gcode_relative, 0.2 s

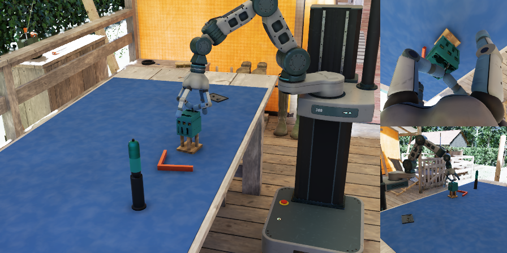R 415 -480 154, 26 -7 -96, 24 97 -1, 3, tips 0 -11 127, 98 0 156, 0 12 128, -98 0 155. Base. Camera 1994 89 823, -86 -32 -40, -33 94 -3

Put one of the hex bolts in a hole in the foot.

G91 G1 X-0.4 Y0.0 Z2.8 A-1.5 B-6.4 C0.3 S0.0
